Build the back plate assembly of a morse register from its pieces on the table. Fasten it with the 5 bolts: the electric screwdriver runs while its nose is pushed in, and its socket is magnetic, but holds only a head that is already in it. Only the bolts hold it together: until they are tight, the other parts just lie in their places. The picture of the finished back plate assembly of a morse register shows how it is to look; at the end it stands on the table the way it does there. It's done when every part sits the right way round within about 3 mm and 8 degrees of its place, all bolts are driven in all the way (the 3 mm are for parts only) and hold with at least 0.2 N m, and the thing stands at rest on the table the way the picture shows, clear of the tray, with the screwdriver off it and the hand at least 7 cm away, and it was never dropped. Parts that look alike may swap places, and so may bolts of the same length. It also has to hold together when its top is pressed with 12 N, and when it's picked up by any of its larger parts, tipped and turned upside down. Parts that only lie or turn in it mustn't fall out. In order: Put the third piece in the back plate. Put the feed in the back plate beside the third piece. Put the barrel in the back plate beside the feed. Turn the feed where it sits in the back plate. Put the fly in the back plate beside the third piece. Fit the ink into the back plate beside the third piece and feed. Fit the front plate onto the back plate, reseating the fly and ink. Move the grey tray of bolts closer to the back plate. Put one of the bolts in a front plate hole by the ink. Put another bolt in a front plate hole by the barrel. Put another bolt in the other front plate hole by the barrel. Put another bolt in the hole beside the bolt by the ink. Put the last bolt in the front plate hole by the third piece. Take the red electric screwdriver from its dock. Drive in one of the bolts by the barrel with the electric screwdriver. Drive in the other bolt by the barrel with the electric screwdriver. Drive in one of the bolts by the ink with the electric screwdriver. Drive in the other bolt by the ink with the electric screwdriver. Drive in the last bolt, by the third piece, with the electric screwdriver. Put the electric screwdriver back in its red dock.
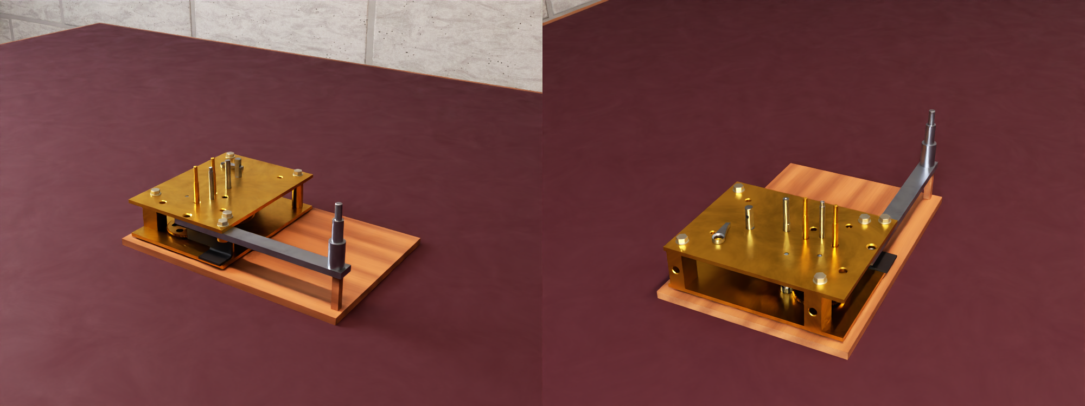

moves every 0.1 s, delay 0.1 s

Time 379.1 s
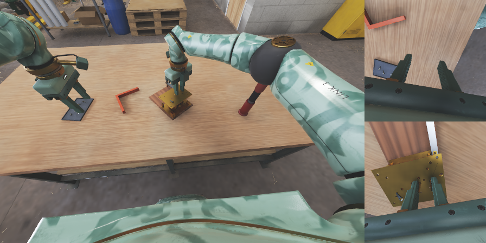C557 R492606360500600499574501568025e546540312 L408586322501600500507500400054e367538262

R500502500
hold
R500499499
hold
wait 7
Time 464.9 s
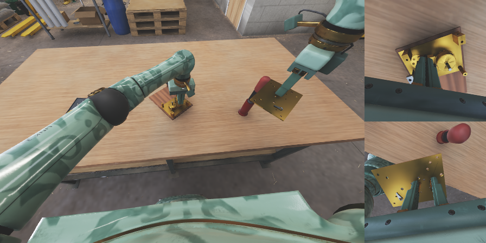C557 R570565317500600501574500568025e624522271 L494620354496600500402496482003e451559298

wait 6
L499500500500497500500
L499500500500492500500
L499500499500489500500
L499500499500489501500
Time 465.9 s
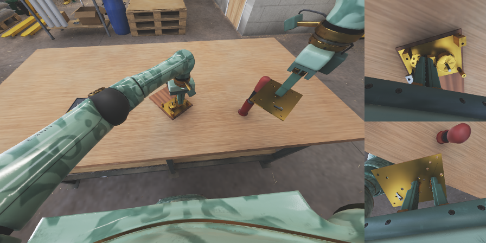C557 R570565317499600501574500568025e624522271 L494620354496600499403496475003e451559298

L500500499500492501500
hold
L499500500500499500500
hold
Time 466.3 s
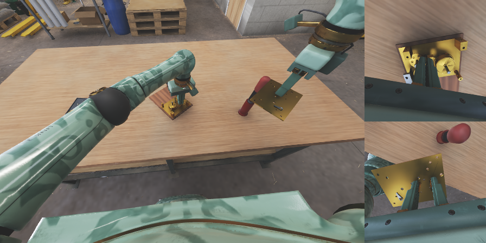C557 R570565317500600501574500568025e624522271 L494620354495600499406495466003e452559298

L499500500500503500500
L500500499500507500500
L500500499500507500500
hold
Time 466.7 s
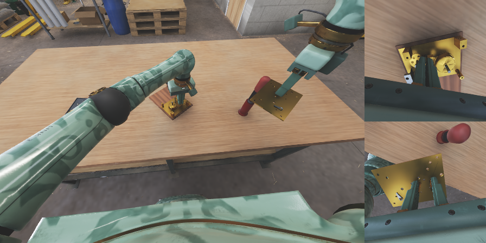C557 R570565317499600501574500568025e624522271 L494620354496600499404495472003e451559298

hold
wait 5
L499500500500500500515
L499500500500500500511
L500499499
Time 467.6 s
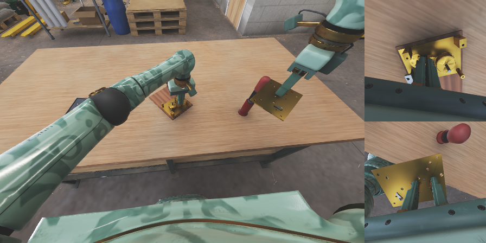C557 R570565317500600501574500568025e624522271 L494620354496600499404495473015e451559298

hold
hold
L500497500
L500494500
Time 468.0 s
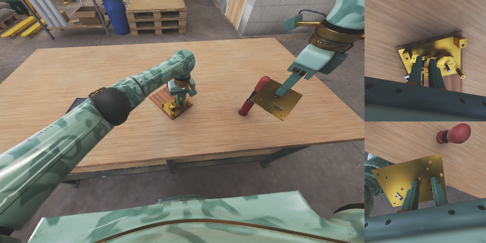C557 R570565317500600501574500568025e624522271 L494620354496600499404495473014e451559298

L500490500
L500485500
L500478499
L500473499
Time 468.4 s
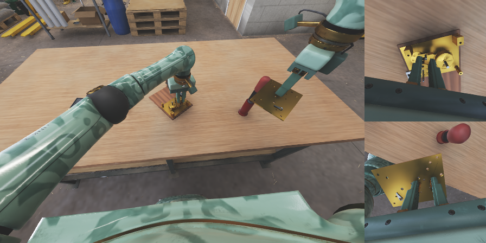C557 R570565317500600501574500568025e624522271 L494616354496600499404495473014e451558298

L500472500
L500474500500500500540
L500479499500500500540
L499486499500500500540
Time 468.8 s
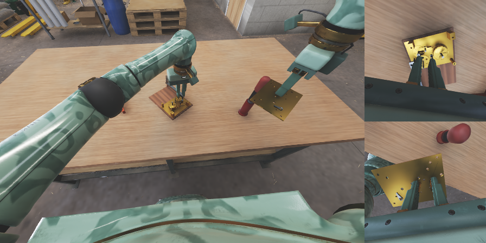C557 R570565317500600501574500568025e624522271 L494605354496600499404496473016e449553300

L499493499500500500523
hold
hold
hold
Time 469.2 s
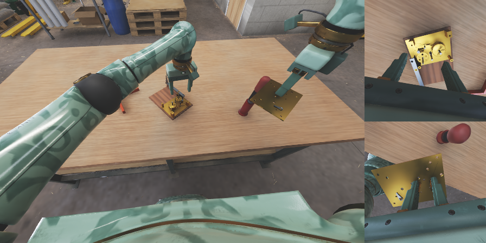C557 R570565317500600501574500568025e624522271 L494601354496600499404496473070e448552300

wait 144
B500498500
B501490500
B502478500
B503469500
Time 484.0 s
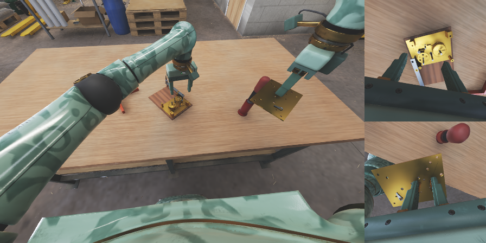C557 R570565317500600501574500568025e625522271 L494601354496600499404496473070e449552300

B502470500
B501479500
L497499499500500500500
hold
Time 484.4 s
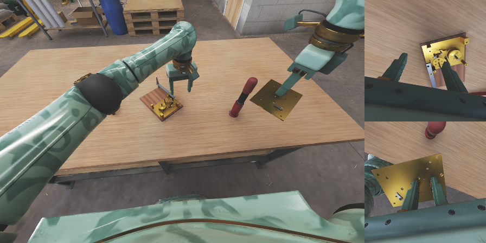C557 R569566317499600501574500568025e623522271 L494601354495600499404495473070e447552300

hold
hold
hold
hold
